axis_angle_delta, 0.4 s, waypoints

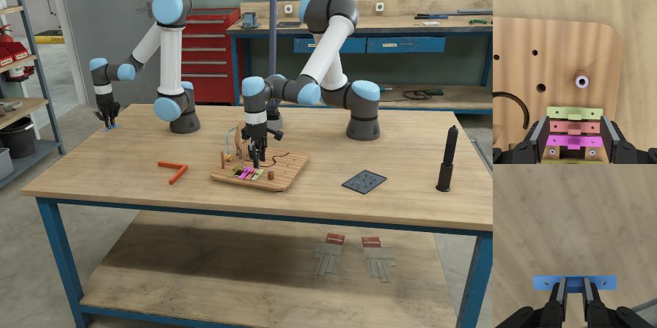R 186 -744 70, -1 -1 -100, 88 -47 0, 17. L 533 38 90, 3 5 -100, 99 -17 2, 56. Camera 1915 318 796, -87 -21 -46, -21 98 -5

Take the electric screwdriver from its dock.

right position: 8.0 8.6 0.8; rotation: 0.08 -0.05 1.00 3.3; gripper: 1.0
left position: 0.1 9.8 4.7; rotation: -0.30 -0.22 0.93 28.4; gripper: 5.7
